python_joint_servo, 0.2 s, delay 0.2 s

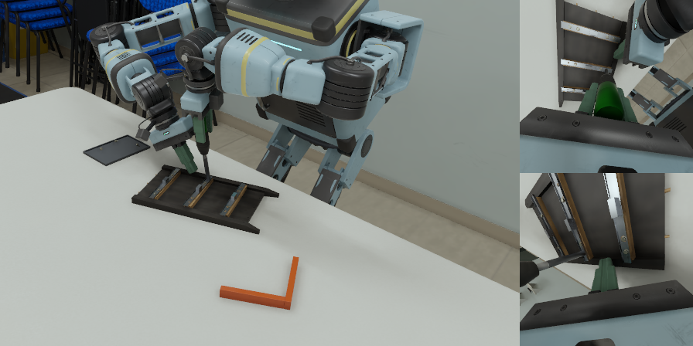R joints 99 38 -86 113 -90 61 -130, 408 -42 790, -16 51 -84, 28 -80 -54, 0. L joints 124 19 -88 99 105 -91 12, 437 24 921, -19 -6 -98, -91 -37 20, 31. Torso joints 356. Base. Camera 1242 784 1461, -70 -51 -50, -63 77 8
right.servo_j([1.733, 0.670, -1.508, 1.974, -1.571, 1.059, -2.262])
right.gripper.move(0.000)
left.servo_j([2.165, 0.339, -1.534, 1.733, 1.838, -1.586, 0.212])
left.gripper.move(0.031)
torso.move(0.356)
base.move(0.000, 0.000, 0.000)

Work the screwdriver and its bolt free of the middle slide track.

right.servo_j([1.714, 0.655, -1.530, 1.948, -1.600, 1.050, -2.265])
left.servo_j([2.169, 0.340, -1.538, 1.736, 1.818, -1.581, 0.214])
left.gripper.move(0.000)
